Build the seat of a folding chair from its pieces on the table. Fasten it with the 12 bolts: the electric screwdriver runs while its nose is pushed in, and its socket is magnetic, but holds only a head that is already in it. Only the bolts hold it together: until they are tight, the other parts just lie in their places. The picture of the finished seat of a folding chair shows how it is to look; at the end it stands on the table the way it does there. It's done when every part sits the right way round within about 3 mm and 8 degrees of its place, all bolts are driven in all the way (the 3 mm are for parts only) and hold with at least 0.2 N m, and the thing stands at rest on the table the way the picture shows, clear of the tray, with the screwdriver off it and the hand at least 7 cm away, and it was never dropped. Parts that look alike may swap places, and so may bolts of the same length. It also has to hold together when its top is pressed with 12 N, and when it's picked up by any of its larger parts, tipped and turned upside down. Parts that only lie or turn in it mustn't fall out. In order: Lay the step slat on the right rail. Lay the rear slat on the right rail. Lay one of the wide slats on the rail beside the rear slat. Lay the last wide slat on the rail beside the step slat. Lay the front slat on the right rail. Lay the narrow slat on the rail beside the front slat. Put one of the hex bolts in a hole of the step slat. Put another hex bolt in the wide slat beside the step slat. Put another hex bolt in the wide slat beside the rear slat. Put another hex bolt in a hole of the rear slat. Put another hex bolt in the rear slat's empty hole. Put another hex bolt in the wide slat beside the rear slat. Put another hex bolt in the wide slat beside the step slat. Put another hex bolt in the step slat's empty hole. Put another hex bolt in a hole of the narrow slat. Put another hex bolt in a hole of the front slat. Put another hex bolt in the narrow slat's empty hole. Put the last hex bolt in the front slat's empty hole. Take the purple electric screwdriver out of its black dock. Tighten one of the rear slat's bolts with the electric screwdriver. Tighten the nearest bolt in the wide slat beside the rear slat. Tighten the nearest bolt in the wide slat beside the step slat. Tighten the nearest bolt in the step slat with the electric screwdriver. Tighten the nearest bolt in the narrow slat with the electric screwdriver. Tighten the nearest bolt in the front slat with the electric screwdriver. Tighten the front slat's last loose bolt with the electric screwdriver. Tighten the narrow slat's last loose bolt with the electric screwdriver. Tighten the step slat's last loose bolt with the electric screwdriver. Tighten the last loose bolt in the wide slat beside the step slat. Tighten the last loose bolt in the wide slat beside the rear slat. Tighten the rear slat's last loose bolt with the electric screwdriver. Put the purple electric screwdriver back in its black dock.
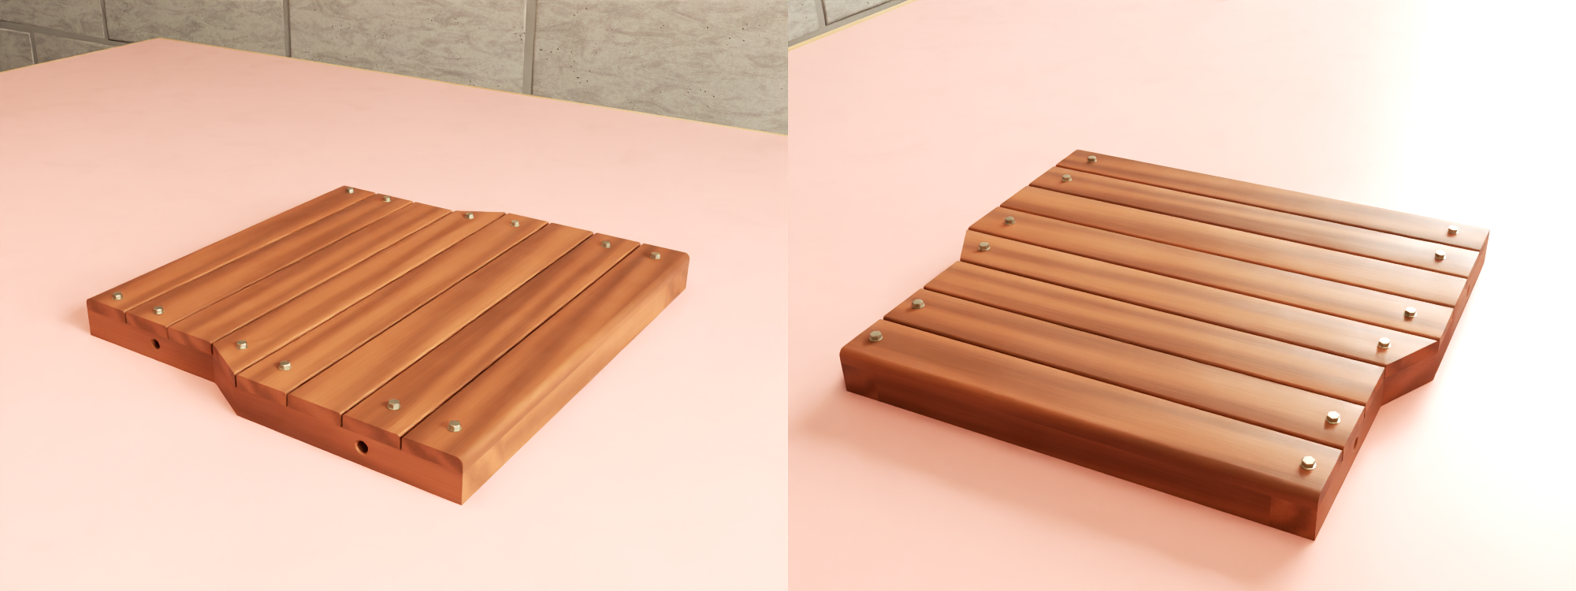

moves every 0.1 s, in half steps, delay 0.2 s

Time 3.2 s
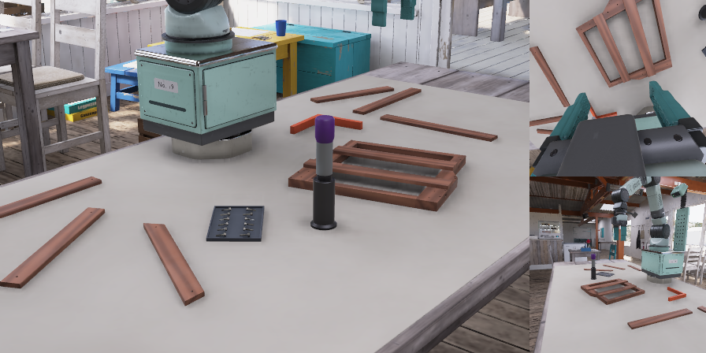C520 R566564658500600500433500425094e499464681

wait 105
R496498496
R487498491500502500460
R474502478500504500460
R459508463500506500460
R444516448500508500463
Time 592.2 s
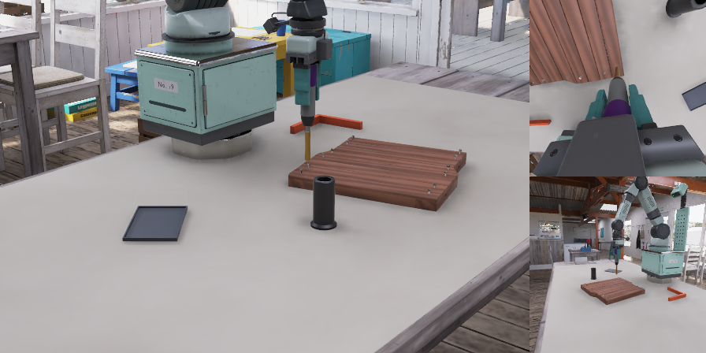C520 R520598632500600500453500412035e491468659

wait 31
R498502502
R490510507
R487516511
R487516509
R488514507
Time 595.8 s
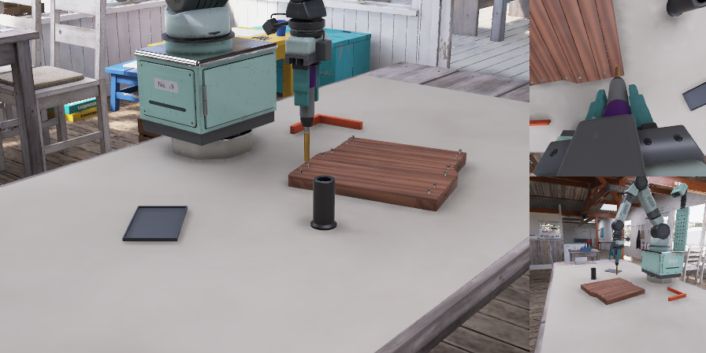C520 R520599632500600500453500412035e491468658

hold
R500502502
hold
hold
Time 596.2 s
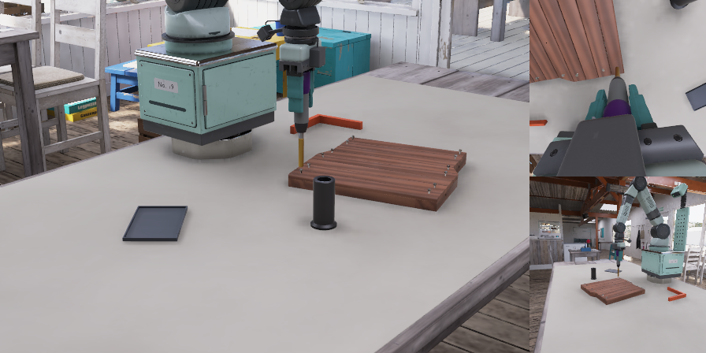C520 R517602634500600500453500412035e492469657

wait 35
R500500498
R500504498
R500506500
R500506500
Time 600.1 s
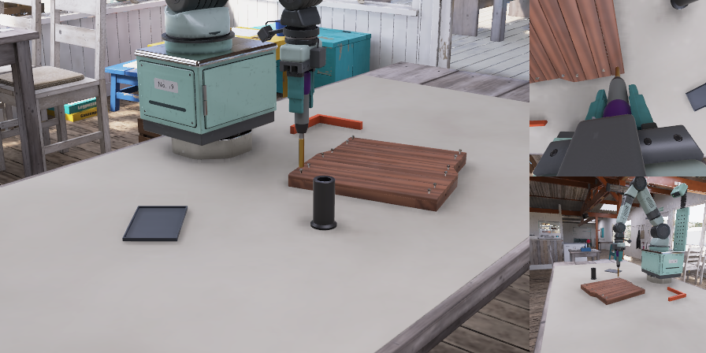C520 R517603634500600500453500412035e493470657

R500506500
R500506500
R500508500
hold
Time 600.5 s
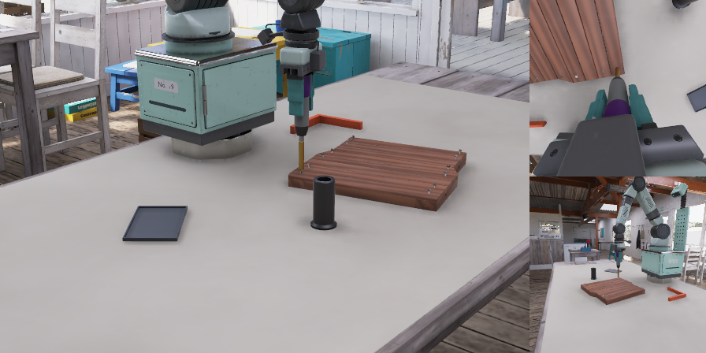C520 R517604634500600500453500412035e494470656

hold
hold
hold
hold
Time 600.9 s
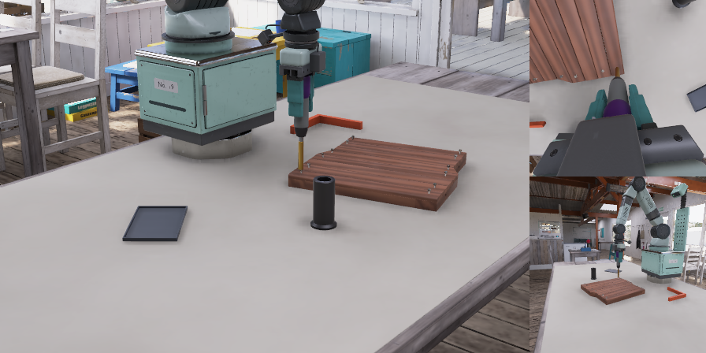C520 R517605634499600500453500412035e494471656

R500506498
hold
hold
hold
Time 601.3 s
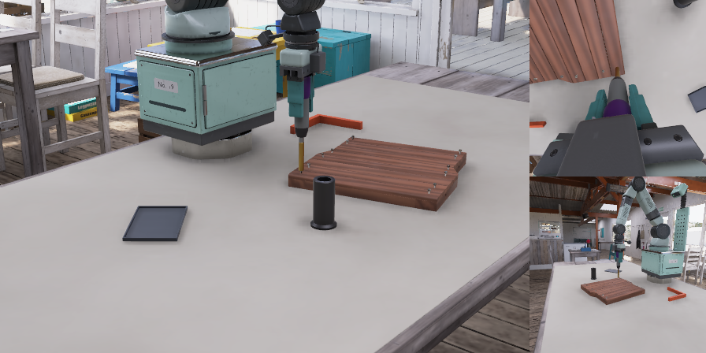C520 R517605634500600500453500412035e494471655

R500504498
R500506498
hold
hold
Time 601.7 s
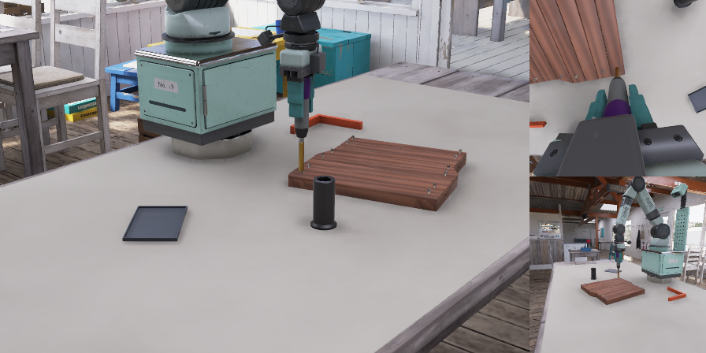C520 R517605634500600500453500412035e494471655

hold
hold
hold
hold
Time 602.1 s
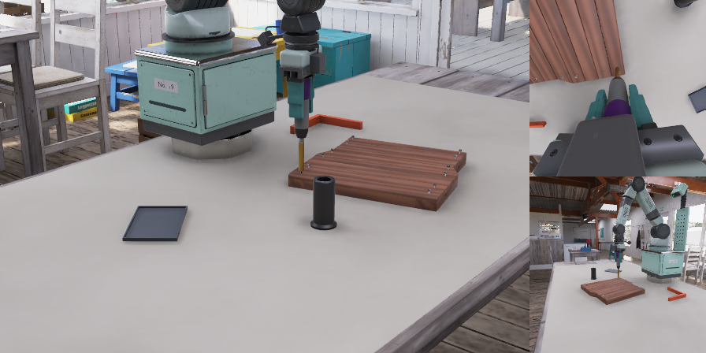C520 R517605634500600500453500412035e494471655

hold
R500506500
hold
hold
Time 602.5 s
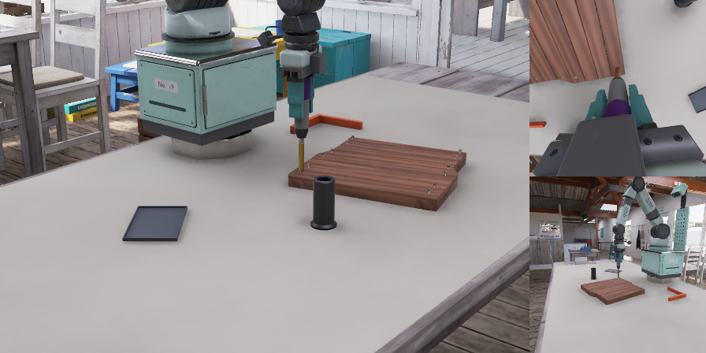C520 R517605634500600500453500412035e494471655

hold
R500506498
hold
hold
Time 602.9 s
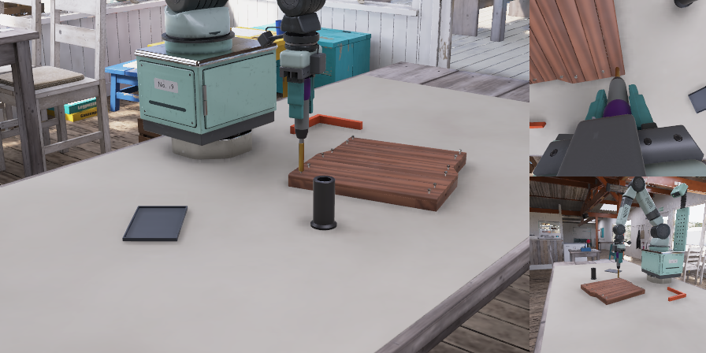C520 R517606634500600500453500412035e495471655

hold
hold
R500506500
hold
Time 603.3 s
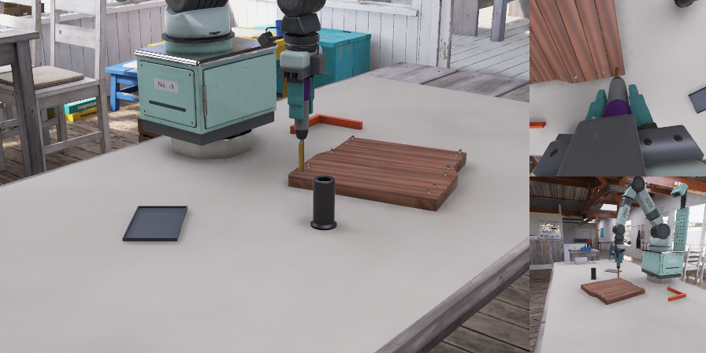C520 R517606634500600500453500412035e495471655

hold
hold
hold
R500506498
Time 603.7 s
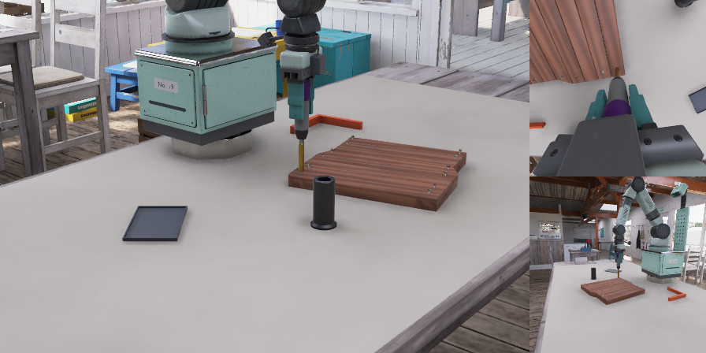C520 R517606634500600500453500412035e495472655

hold
hold
hold
hold
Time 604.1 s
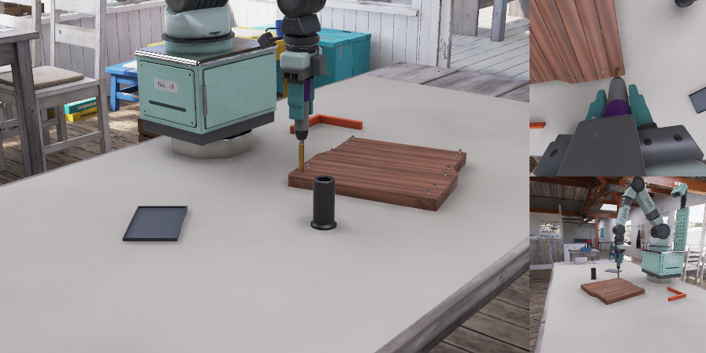C520 R517606634500600500453500412035e495472654

R500506500
hold
hold
hold
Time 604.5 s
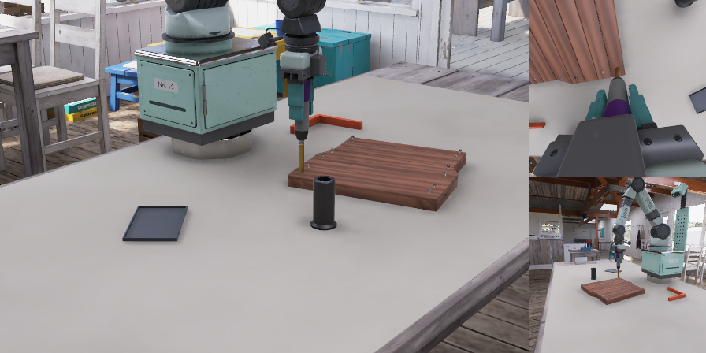C520 R517606634500600500453500412035e495472654

hold
R498506498
hold
hold
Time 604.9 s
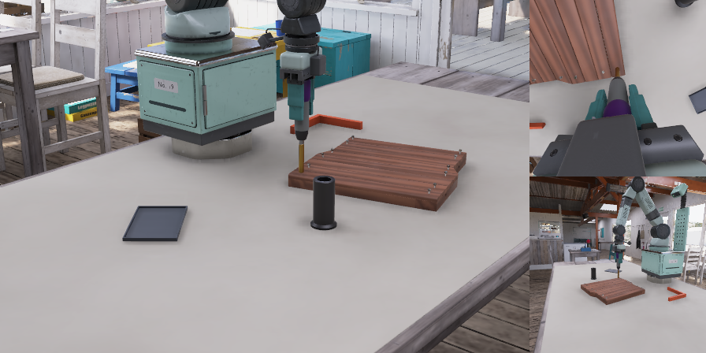C520 R517606634500600500453500412035e495472654

hold
hold
hold
R500506498
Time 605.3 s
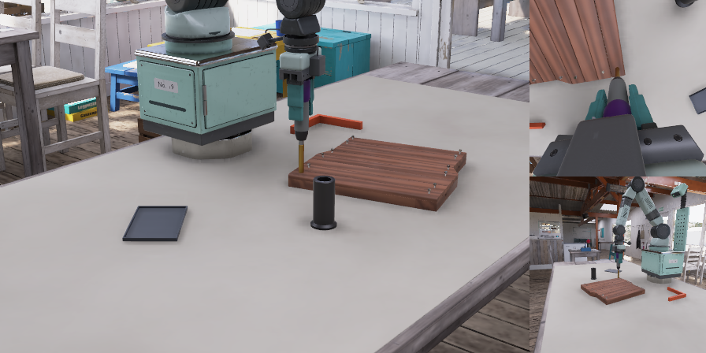C520 R517607634500600500453500412035e495472654

hold
hold
hold
hold
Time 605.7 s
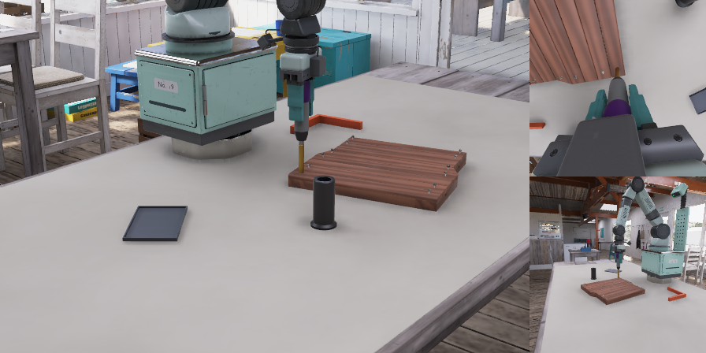C520 R517607634500600500453500412035e495472654

hold
R500506500
hold
hold
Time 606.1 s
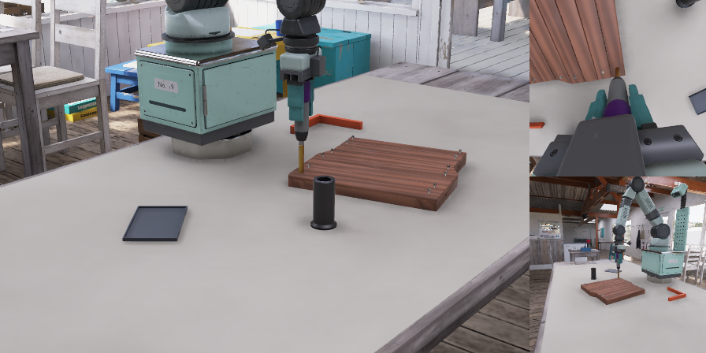C520 R517607634500600500454500411035e495472654

hold
hold
hold
hold
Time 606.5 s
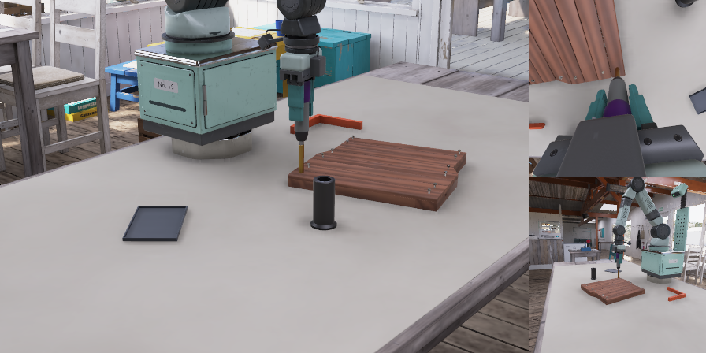C520 R517607634500600500453500412035e495472654

R500506498
hold
hold
hold
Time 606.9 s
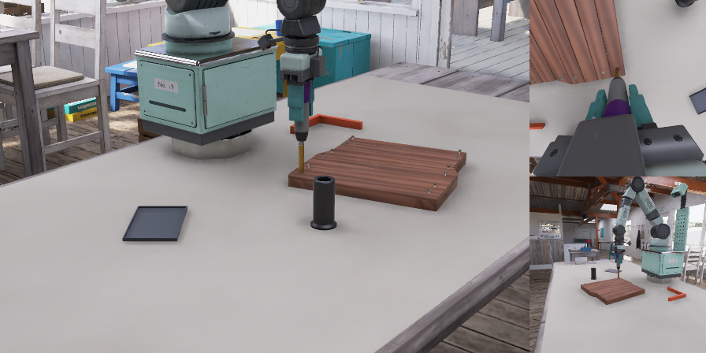C520 R517607634500600500453500412035e495472654

hold
hold
hold
hold
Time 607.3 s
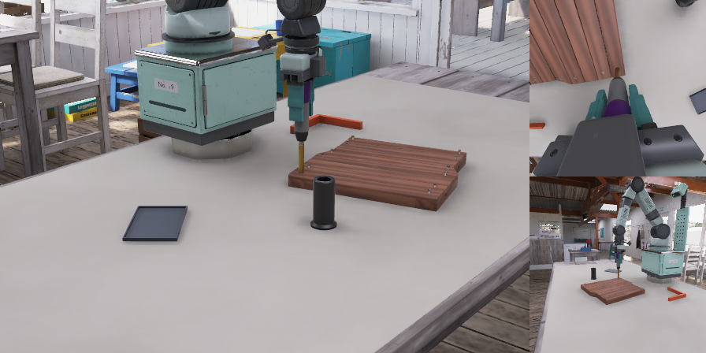C520 R517607634500600500453500412035e495472654

hold
hold
hold
hold
hold
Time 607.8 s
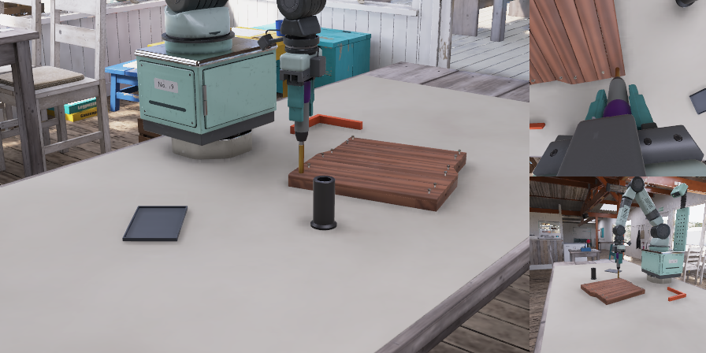C520 R517607634500600500453500412035e495472654

hold
hold
hold
hold
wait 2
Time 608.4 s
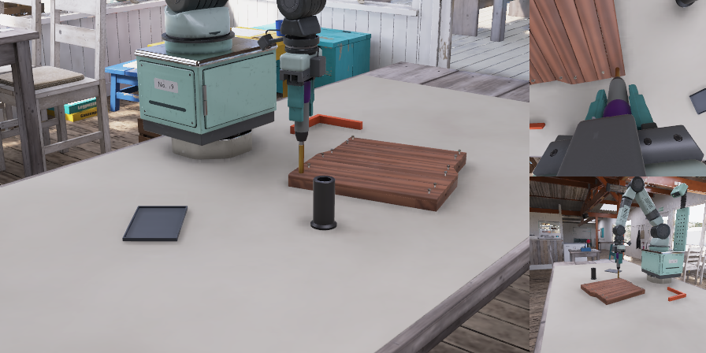C520 R517607634500600500453500412035e495472654

hold
hold
hold
hold
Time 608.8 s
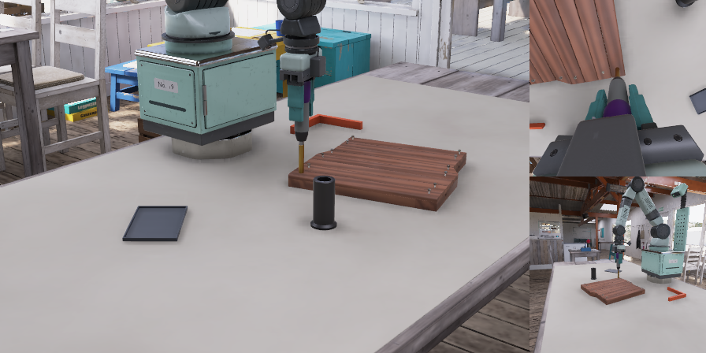C520 R517607634500600500453500412035e495472654

hold
hold
hold
hold
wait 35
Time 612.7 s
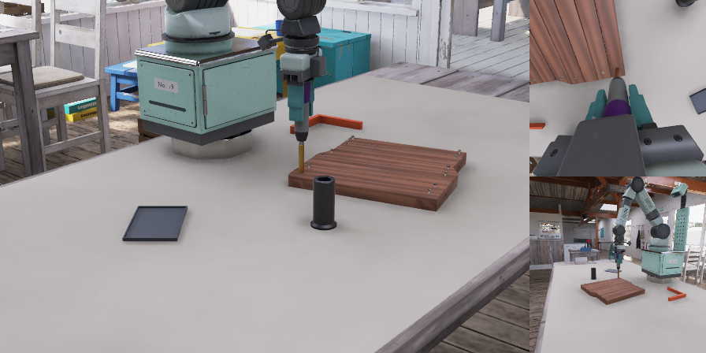C520 R517607634500600500453500412035e495472654

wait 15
R500502498
R498496498498496500500
R498492498498494500500
R500492500498494500500
R500486500500494502500
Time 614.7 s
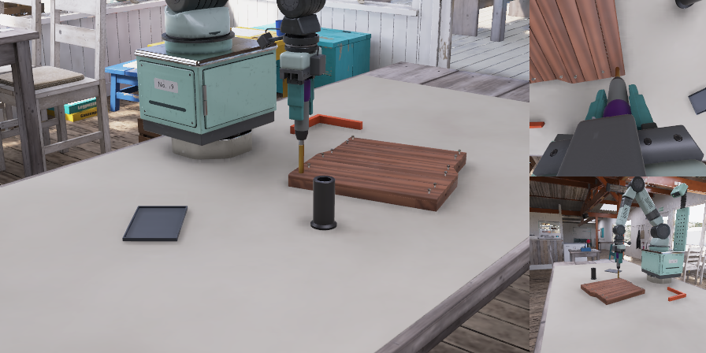C520 R517606634500600500455500411035e495472654

R500478500
R503480508500500500500
R509486519500504498500
R518492531500506500500
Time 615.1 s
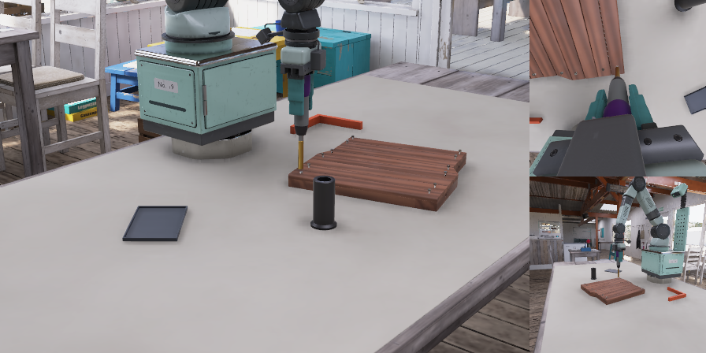C520 R517603634499600500457500409035e493470656

R523496538500506500500
R518500533500506500500
R509502517
hold
